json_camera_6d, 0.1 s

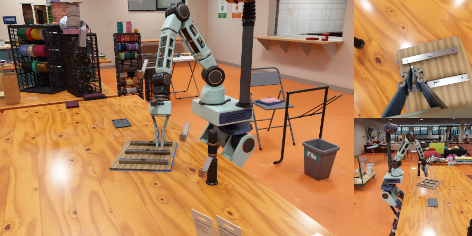R -76 109 1376, -2 100 -9, -100 -2 6, 6. Base. Camera 620, -2 -95 -31
{"arm": {"position": [-0.076, 0.109, 1.376], "rotation": [-0.055, -0.089, -0.994, -0.998, -0.018, 0.057], "gripper": 0.006}, "base": [0.000, 0.000, 0.000]}

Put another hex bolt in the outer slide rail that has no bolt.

{"arm": {"position": [-0.064, 0.122, 1.355], "rotation": [-0.078, -0.158, -0.984, -0.996, -0.018, 0.082], "gripper": 0.006}, "base": [0.000, 0.000, 0.000]}
